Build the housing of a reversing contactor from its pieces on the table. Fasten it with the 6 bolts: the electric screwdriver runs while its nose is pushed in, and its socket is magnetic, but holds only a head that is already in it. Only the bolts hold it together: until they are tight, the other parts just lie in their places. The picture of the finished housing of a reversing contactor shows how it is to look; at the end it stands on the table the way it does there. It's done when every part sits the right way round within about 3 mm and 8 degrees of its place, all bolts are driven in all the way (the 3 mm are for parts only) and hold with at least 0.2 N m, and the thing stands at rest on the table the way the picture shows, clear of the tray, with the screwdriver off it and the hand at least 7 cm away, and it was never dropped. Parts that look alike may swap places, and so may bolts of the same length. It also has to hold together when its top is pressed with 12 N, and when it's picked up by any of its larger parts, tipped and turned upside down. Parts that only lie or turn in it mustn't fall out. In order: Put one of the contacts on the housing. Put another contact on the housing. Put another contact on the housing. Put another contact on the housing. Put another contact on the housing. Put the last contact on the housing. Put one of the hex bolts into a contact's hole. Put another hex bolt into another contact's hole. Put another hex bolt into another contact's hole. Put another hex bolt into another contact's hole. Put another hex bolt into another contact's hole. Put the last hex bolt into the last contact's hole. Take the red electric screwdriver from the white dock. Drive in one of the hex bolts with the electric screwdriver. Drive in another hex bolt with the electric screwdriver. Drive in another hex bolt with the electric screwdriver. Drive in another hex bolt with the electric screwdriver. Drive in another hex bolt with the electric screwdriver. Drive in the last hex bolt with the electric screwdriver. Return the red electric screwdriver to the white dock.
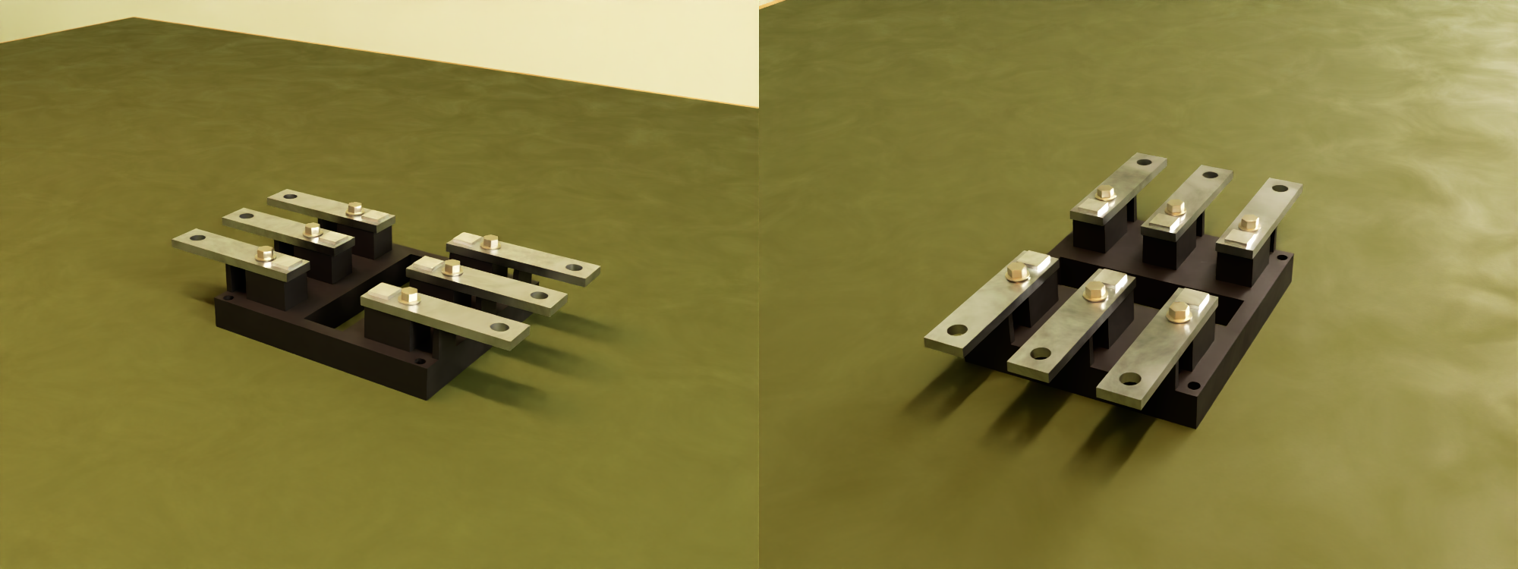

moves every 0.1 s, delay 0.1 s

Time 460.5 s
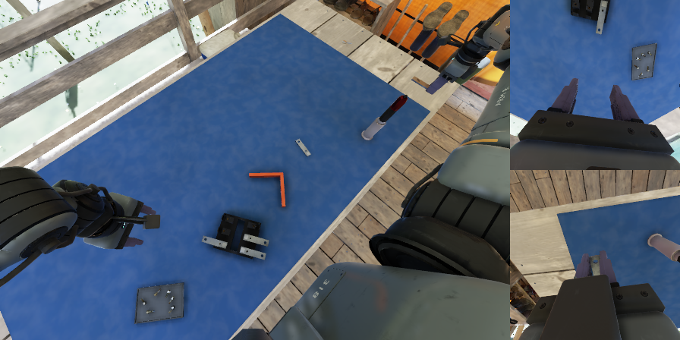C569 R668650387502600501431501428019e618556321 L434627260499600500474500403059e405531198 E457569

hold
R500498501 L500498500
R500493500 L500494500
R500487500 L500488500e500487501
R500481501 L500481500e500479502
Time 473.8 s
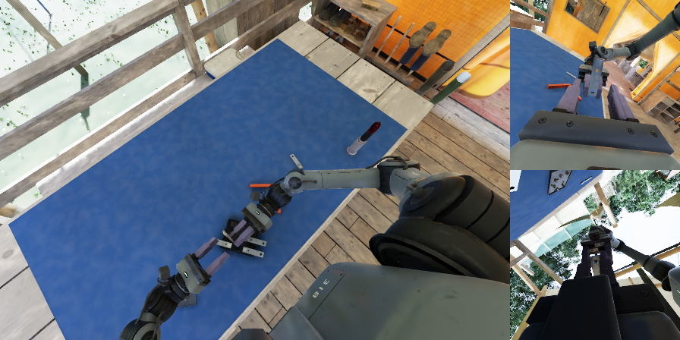C569 R479673254428501430565466432019e597633297 L473665252572501569565465432045e400605155 E457569

L513498514
L510499510
L505500506
L502500503
L501500501
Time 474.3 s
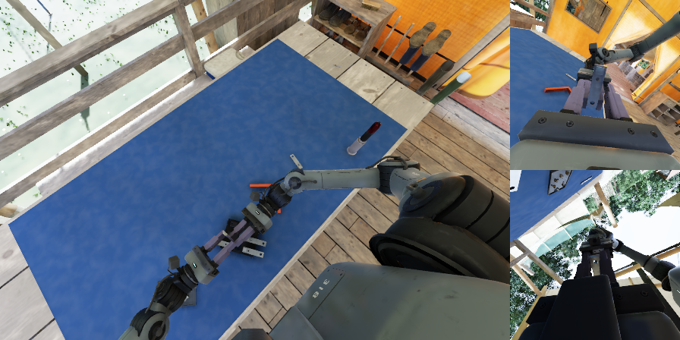C569 R479673254428501430565466432019e596633297 L478664258572502570566465433037e400608160 E457569

hold
L500500500500500500470
hold
hold
hold
hold
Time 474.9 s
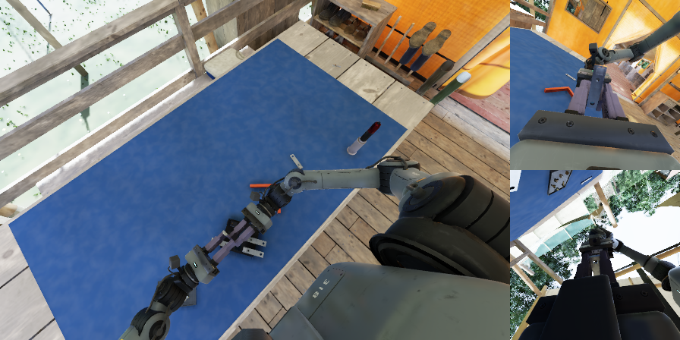C569 R479673254428501430565466432019e596633297 L478664258572502570566465433022e401608160 E457569

hold
hold
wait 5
R500500500500500501526
hold
L500500500500500500500
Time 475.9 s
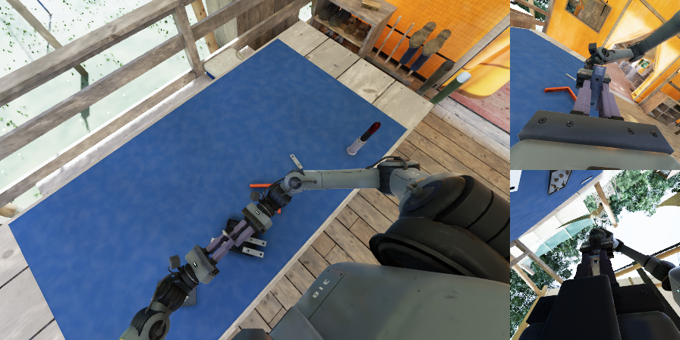C569 R479673254428501431565466432019e596633297 L478664258572502569565465433019e400608160 E457569

R501500500500500500500
hold
R500500500
hold
hold
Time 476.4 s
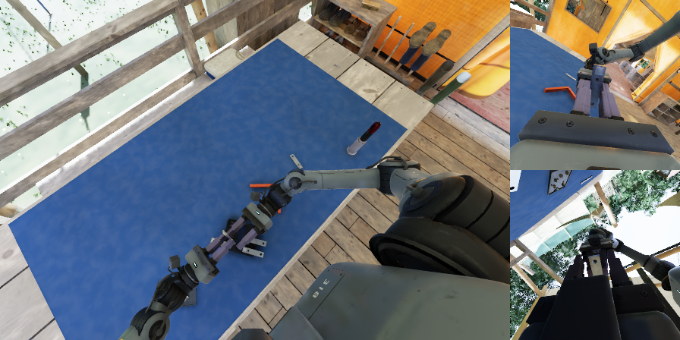C569 R479673254428501431565466432045e597633297 L478664258572502569565465433019e400608160 E457569

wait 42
R501500500500500500540
R502500501500500500540 L499500499
R505500504500500500540 L497500496
R511500510500500500540 L493501493
R517500515499500499540 L490502492500500502500
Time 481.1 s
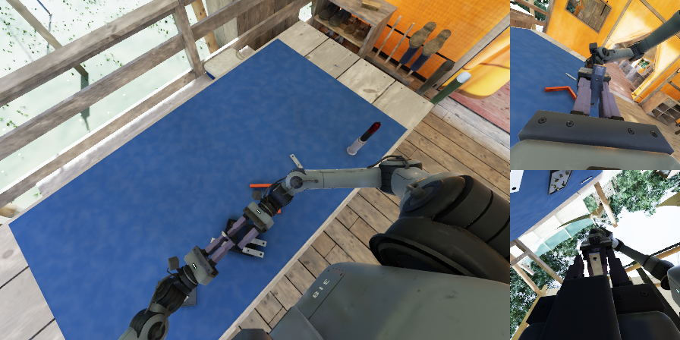C569 R481673256428501431565466432046e597633297 L477664257572502569565465433019e400608159 E457569

R518502517497500495540 L491506496500501508500
R515504516493499488527 L494511501500501515500
R510508514488499480500 L496517507499502522500e492486513
R506511512485500474500 L498521511498504526500
R504513511483501471500 L498523513498505528500
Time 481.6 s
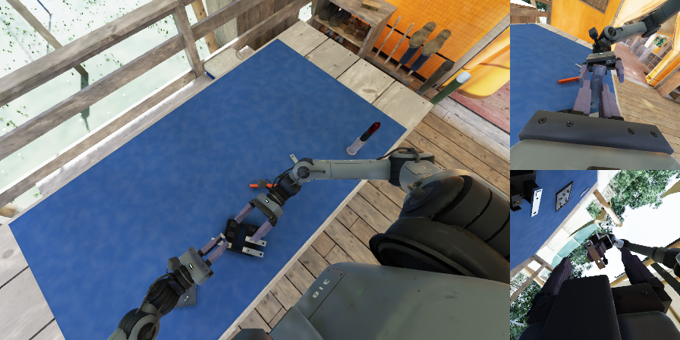C569 R489676264430508429554442439093e602628301 L474671257571522567571483432019e398602160 E457569

R504513511483502470500 L499523512498507528500
R505513511483503469500 L499522511498509528500
R505513511484504469500e496502501 L498522511497510528500
R505512511484505469500 L498521511496510527500
R505512510484506469500 L498520510495512526500
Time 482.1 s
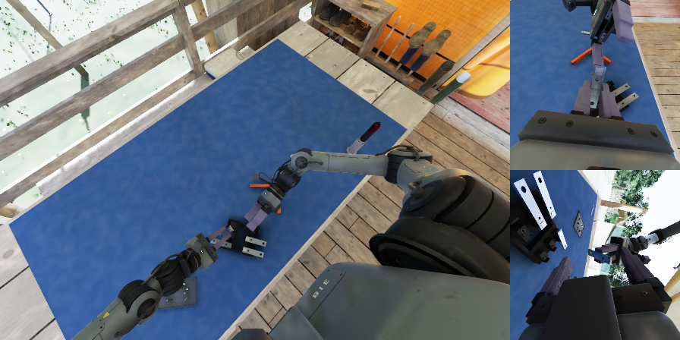C569 R492683270436525428505407463093e600628302 L473684263558560555559516421019e394597175 E457569

R504512512485507469500 L498520510495513525500e505486551
R504511513486509469500 L497520511494514524500
R505511513487510469500 L496519511493516524500
R506511512487511469500 L496519510492516523500
R505511511487512470500 L497518509491517522500
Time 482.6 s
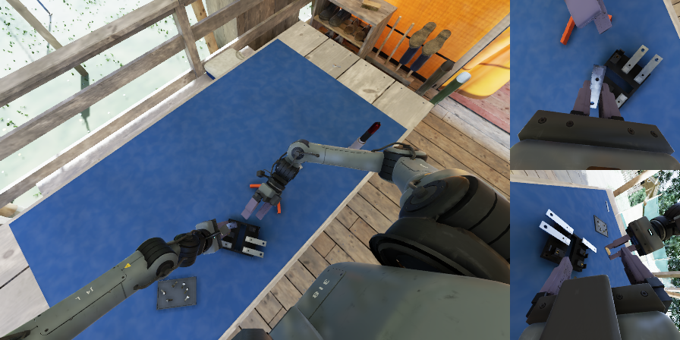C569 R495689276444542428446416493093e597628304 L471695269535587534524526407019e398590203 E457569

R505512511488513470500 L497518508490518521500
R506512511489514470500 L497518508488518519500
R505512511490515470500 L497518509488517518500
R505512511490516470500 L498519508489515515500
R506512510491517471500e493497508 L499520504491512511500
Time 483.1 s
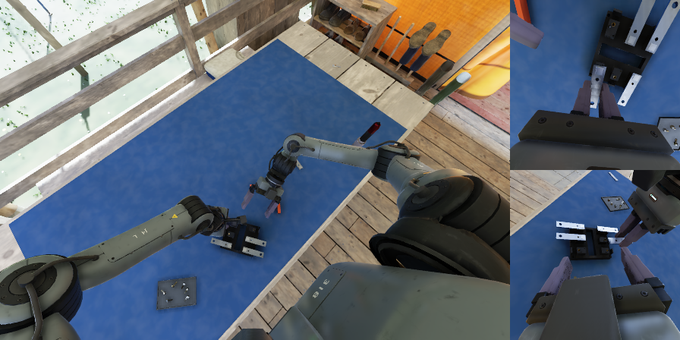C569 R497696283454557432412461527093e593629305 L469705274507600507484508402019e418586232 E457569

R506511509493516474500 L500520501495507506500
R505509509495514479500e496493511 L500519500
R502505505496509487500 L499513499
R501502503498504494500 L498506500
L499502500
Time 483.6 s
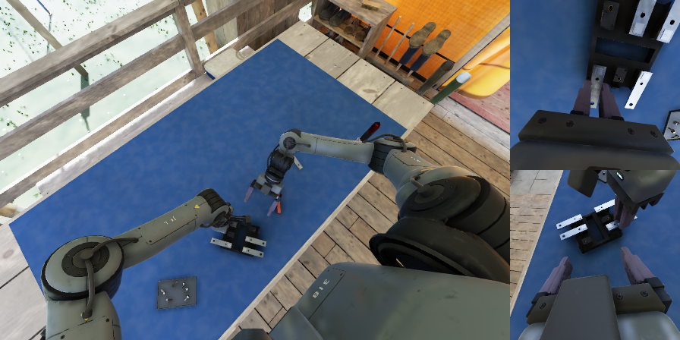C569 R499700287461566435414499551093e591627309 L468714275499600500475500403019e429592239 E457569

L500501500
hold
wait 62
L500501500
L501502500
L501502500
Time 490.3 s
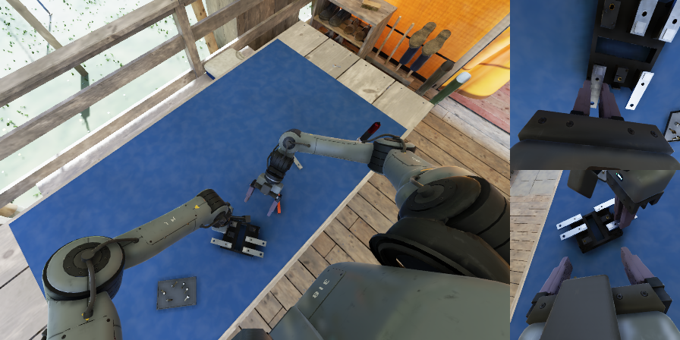C569 R499700287462566435414500551093e590627309 L468715275499600500475500403019e430592239 E457569

L501502500
hold
L500501500
hold
hold
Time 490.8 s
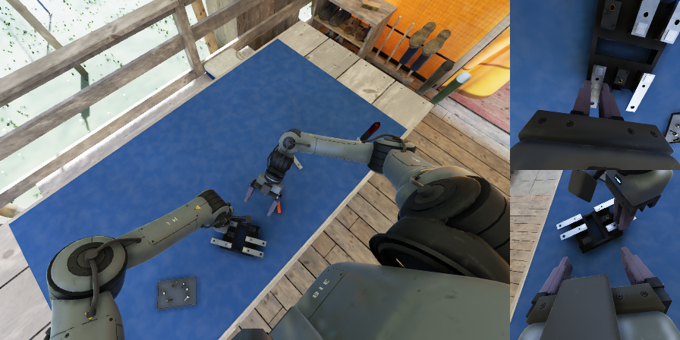C569 R499700287462566435414500551093e590627309 L468716275499600500475500403019e430593239 E457569

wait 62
L500501500
L500502500
hold
L500501500
L500502500
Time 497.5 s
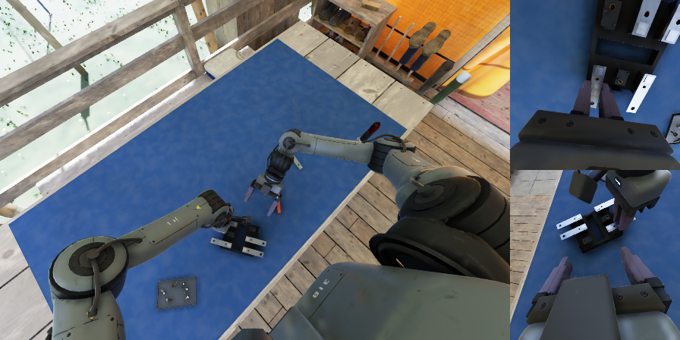C569 R499700287462566435414500551093e590627309 L469717275499600500475500403019e430594239 E457569

hold
L500501500
hold
hold
R500500500500500499500
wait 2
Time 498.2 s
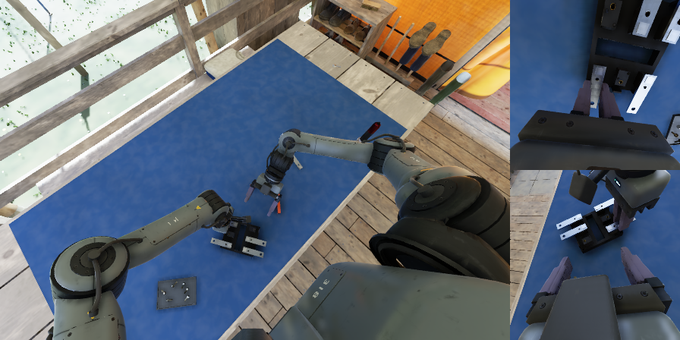C569 R499700287462566435414501551093e590627309 L469717275500600500475500403019e431594239 E457569

hold
hold
hold
hold
hold
hold
hold
hold
hold
hold
hold
hold
hold
hold
hold
hold
hold
hold
hold
hold
hold
hold
hold
hold
hold
hold
hold
hold
hold
hold
hold
hold
hold
hold
hold
hold
hold
hold
hold
hold
hold
hold
hold
hold
hold
hold
hold
hold
hold
hold
hold
L500501500500500500514
L500501500500500500512
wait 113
R500500500500500500480 L500499500
R500500501500501500500 L500498500
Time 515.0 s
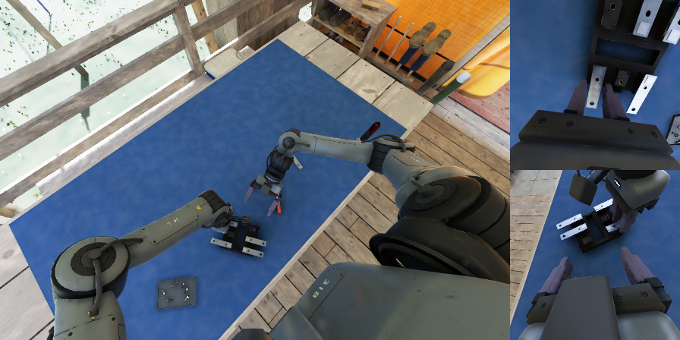C569 R499700287462566435414501551093e590627309 L469717275500600500475500403031e431594239 E457569

R502500503500502498468 L500494500500500500528
R505501506500504495500 L501485500
R507503510500507492475 L501478500500499500540
R511504515500511488500 L500476499500494499540
R515504519500514485500 L499479496501488498540
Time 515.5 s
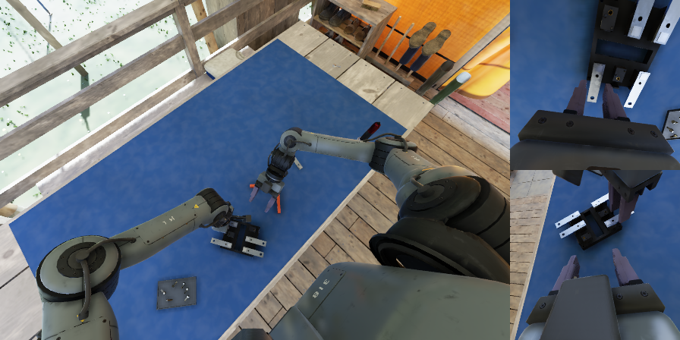C569 R501701290463569438418507557060e591626310 L469711275500600500476500403038e428590239 E457569

R517504520500515483500 L498487493502479497540
R518505520500516483500 L497495491503471495527
R518504521500518484500 L497499490503467493500
R518504521501518484500 L497500490502465492500
R518503523501518484500 L498500489501465492500
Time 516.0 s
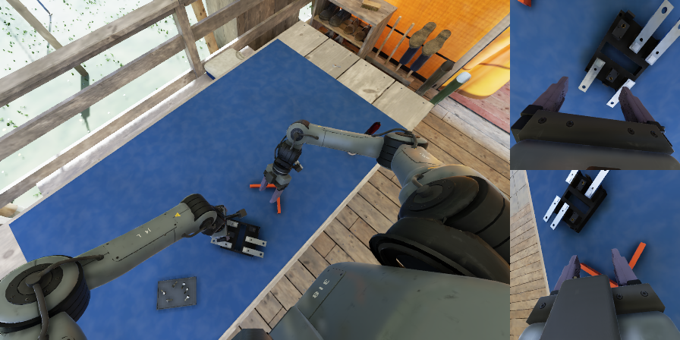C569 R510703301468580448444528578060e596623311 L468705271506600506520505402094e417590230 E457569

R517502524501518485500e506487508 L498500489501465492500
R518503523502519486500 L498499490501465491500
R518504522503519487500e508489505 L497499490500466490500
R518504520503520487500 L497500489499466489500
R517503521503520487500 L497500489498466488500
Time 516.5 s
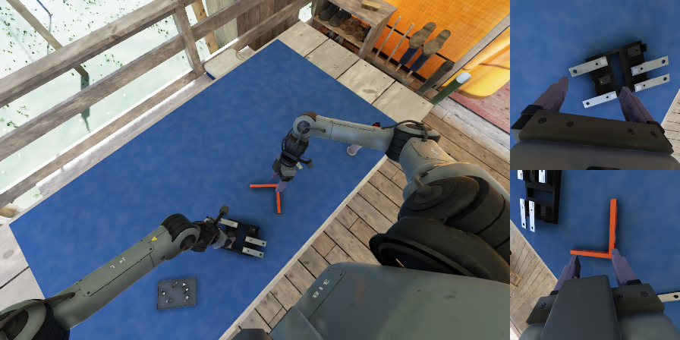C569 R520705314476589462485536592060e599617314 L466705265516598515577497437094e406598213 E457569

R518503523503520488500 L498499490497466488500
R519504524503521489500 L497499490497467488500
R519504524504521490500 L498499490497467487500
R518504522505521490500 L498499489496468486500
R518504521505521490500 L497499489495468485500
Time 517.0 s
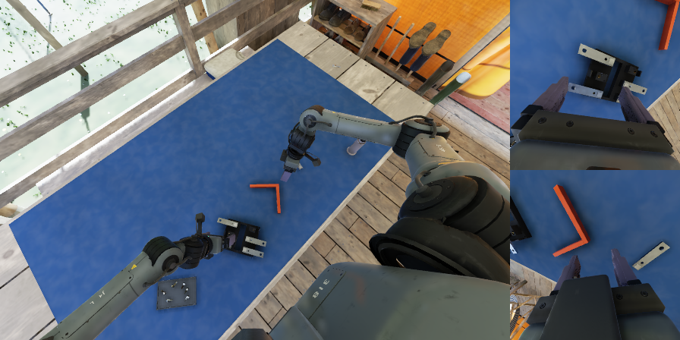C569 R530707327484596476530528591060e602614315 L465704260526594524597474497094e401605193 E457569

R518503521505521491500 L497498489494468485500
R518503521506522492500 L497498489493469484500e497504470
R519503522506522493500 L497498489493469484500
R518504521506521494500 L497498489493469483500
R516504519506519494500 L498498489492470483500
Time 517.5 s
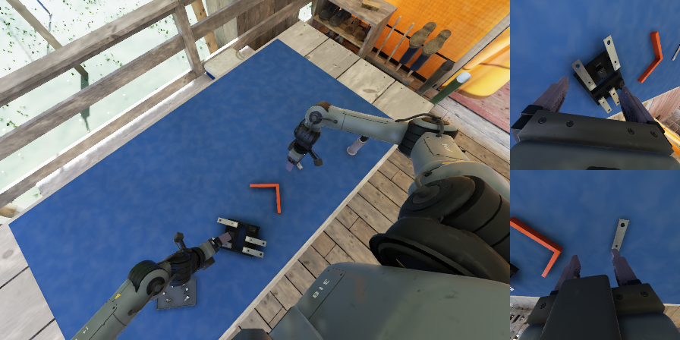C569 R540709339493599491569511572060e605612315 L463703253535588532568452555094e400608175 E457569

R513503515505516495500 L497498489491471482500
R509501512504511497500 L496498490491471481500
R505500507503506499500 L496498490490471481500
R502500503 L497498490489472481500e503498479
L497499489489473480500
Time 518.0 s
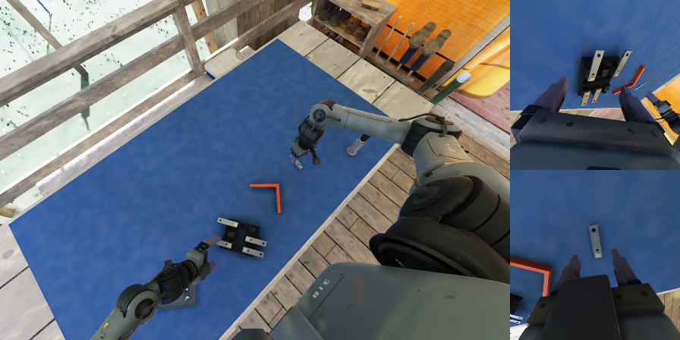C569 R546710347499600500585501552060e606611314 L461702248544580541508451587094e401609160 E457569

R500500501500500499500 L497500490489473479500
L499499489488474479500
L499497489488475479500
L498497490488477480500
L497499491490481483500
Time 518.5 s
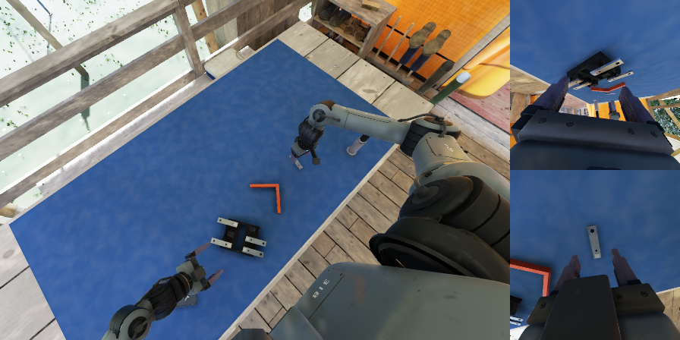C569 R546711348500600501586500552060e606612314 L460701241551571549448480583094e404609149 E457569

L498500495494489489500
L499500498497495495500
hold
hold
L500500500500500500500
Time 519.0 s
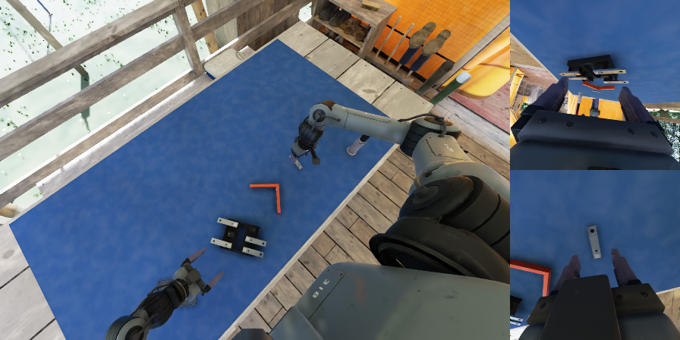C569 R546711348500600501586500552060e606612314 L459701239554567551431500572094e405609145 E457569

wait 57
R500501500500500500478
R499506500
R499513501
R499523503500500501500
R499530505
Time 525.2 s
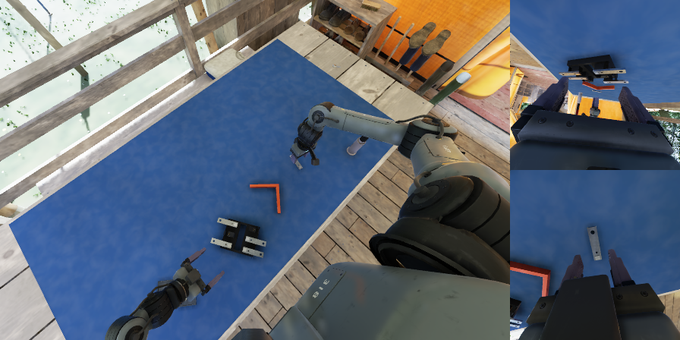C569 R546713348500600500586500552042e605613314 L459701239554567551431500572094e405609145 E457569

R498527504
R498519503
R500512502
R501506501
hold
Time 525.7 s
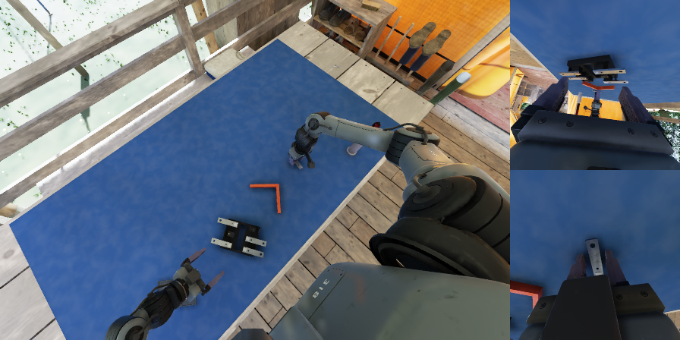C569 R546726350499600500585501552038e599620312 L459701239554567551431500572094e405609145 E457569

R500501500
R500500500500500500470
hold
hold
hold
hold
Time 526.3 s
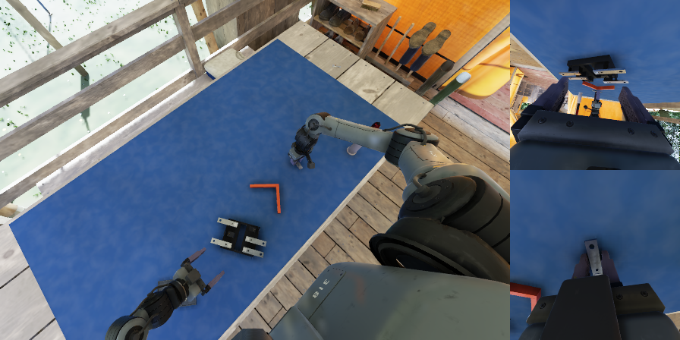C569 R546726350499600500586501552019e599620312 L459701239554567551431500572094e405609145 E457569

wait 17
R500499500
R500497500
R499490500
R499481501
R497475498499499500500
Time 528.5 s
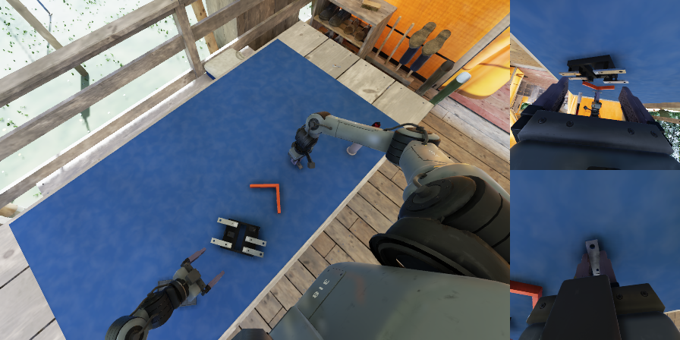C569 R545724350499600501586501552019e600619312 L459701239554567551431500572094e405609145 E457569

R494475492498497501500
R486479483497493503500
R479486473496489505500
R474490466496486506500
R471492462495484507500 L500500500
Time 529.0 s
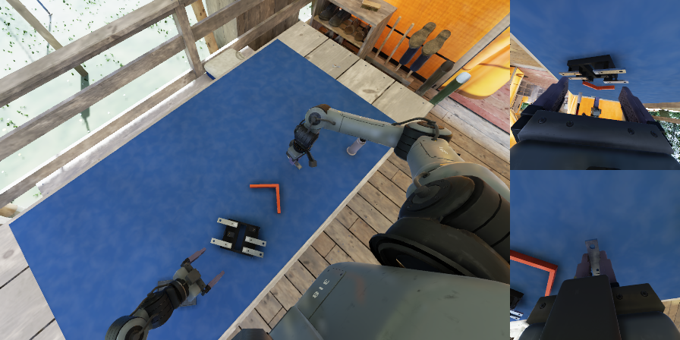C569 R539713343495600497580506560019e603615313 L459701239554567551431500572094e405609145 E457569

R471492461495484507500
R471490462496484508500
R471489462497484508500
R470489463497484508500
R468489464497484509500
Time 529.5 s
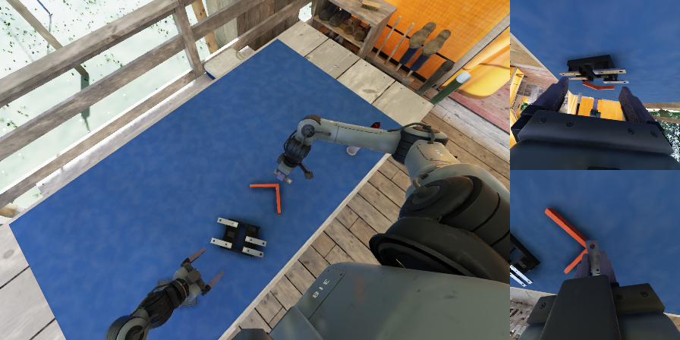C569 R524707321484598486556521580019e602618312 L460701239554567551431500572094e405609145 E457569

R468489463497484510500
R470489462497484510500
R469489462498485510500
R468489463499485510500
R468489461499485510500
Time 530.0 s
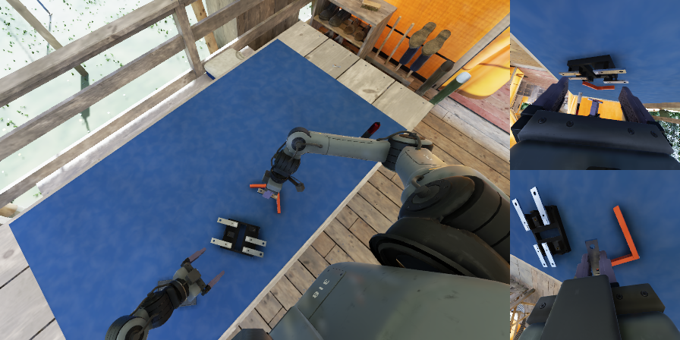C569 R506701300472593474524532592019e597624309 L460701239554567551431500572094e405609145 E457569

R468488461499486511500
R469488460499486512500
R471489461500486512500
R472490462500486512500
R472490463500486512500
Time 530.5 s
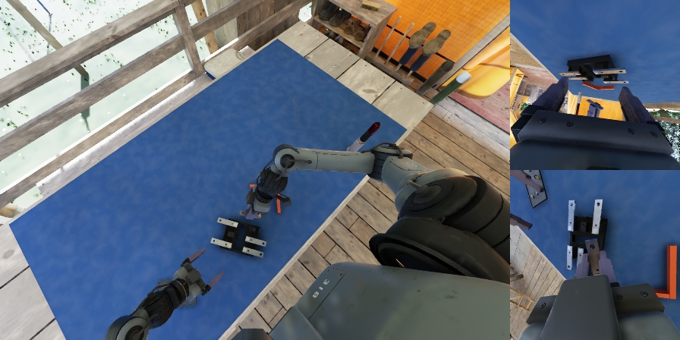C569 R489695278462585464490535593019e589631305 L460701239554567551431500572094e405609145 E457569

R469489463501487512500
R469489462502487513500
R470489463502487513500
R473489465501489513500
R477490468501490512500
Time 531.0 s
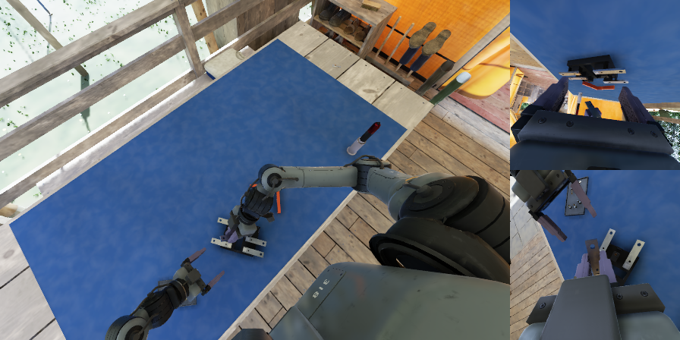C569 R473689256453576455459527587019e579639299 L460701239554567551431500572094e405609145 E457569

R484492476501493508500
R490495487501496505500
R496498495
hold
hold
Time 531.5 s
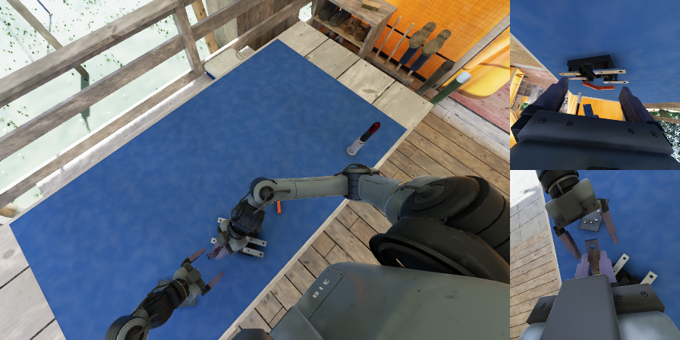C569 R465685245449570450446519582019e574642294 L460701239554567551431500572094e405609145 E457569

hold
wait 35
R499501501500501499500
R499503503501502497500
R499506506502504493500
R500509509502507488500
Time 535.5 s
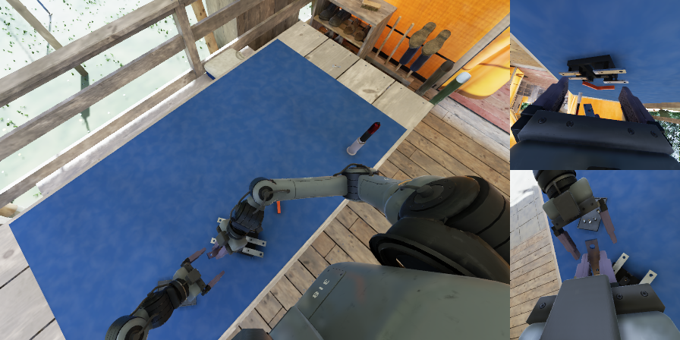C569 R465686246450571452448519583019e573642294 L460701239554567551431500572094e405609145 E457569

R500511510503509486500
R500513511504510485500
R500514511504511485500
R500513511504511486500
R500512511505511486500e473498504
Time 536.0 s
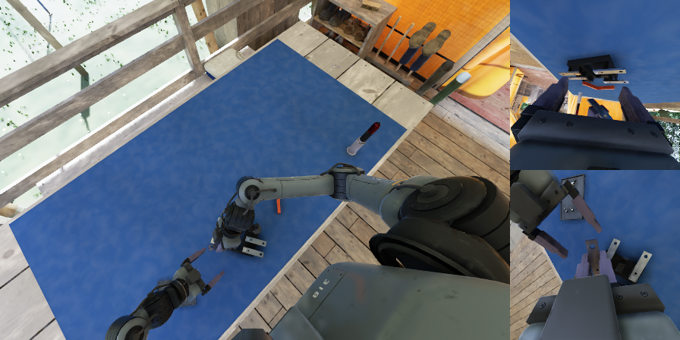C569 R465693252462585464469525592019e563642295 L460701239554567551431500572094e405609145 E457569

R500512511506511486500e469492512
R499512511506512487500e468487516
R500511512506512487500e467485515
R501512512507512488500e466485513
R501512511507512488500e466484510
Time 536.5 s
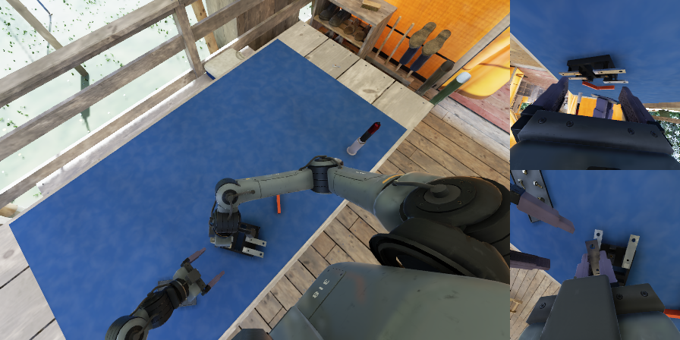C569 R464700258479596481496519598019e547638300 L460701239554567552431500572094e405609145 E457569

R502512511507513488500e466483507
R502512511507512490500e469484504
R502514509507510492500e474487501
R502517507505507494500e479490499
R500519504503504496500e487493500
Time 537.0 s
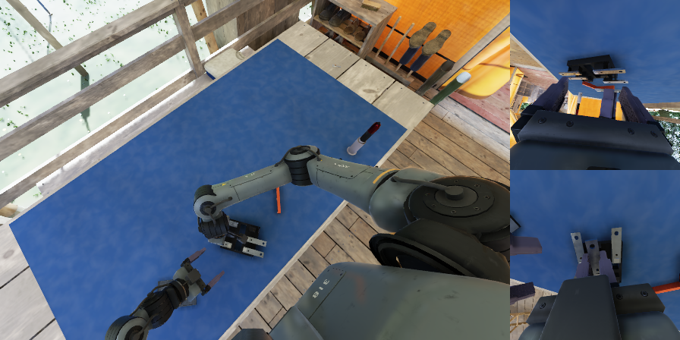C569 R465707264496600497521504598019e530629304 L460701239554567552431500572094e405609145 E457569

R500518502e492495501
R500512500e496495503
R500505500
R499501500
hold
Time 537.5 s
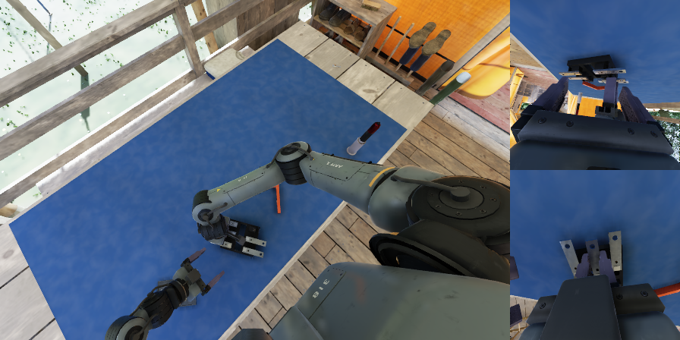C569 R465715265500600500524500597019e525626304 L460701239554567551431500572094e405609145 E457569

hold
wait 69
R499500500
R498501499499501501500
R497502499
R498502499
